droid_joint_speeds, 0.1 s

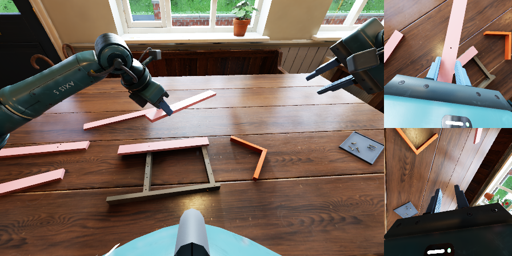R joints 85 73 -50 123 83 -89 -82, 450 -298 276, 63 12 -76, 56 61 56, 32. L joints 81 38 -66 105 -102 82 20, 513 87 158, 35 -34 -88, -70 -71 0, 34. Torso joints 261. Base. Head 0 42. Camera 113 0 436, 74 0 -67, 0 -100 0

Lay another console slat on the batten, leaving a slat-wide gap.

[0.00, 0.01, 0.00, 0.00, 0.00, 0.01, 0.00, 0.71, -0.29, 0.65, 0.26, 0.48, 0.62, -0.16, -1.01, 0.77, 0.000, 0.000, 0.000, 0.00, 0.00, 0.00]
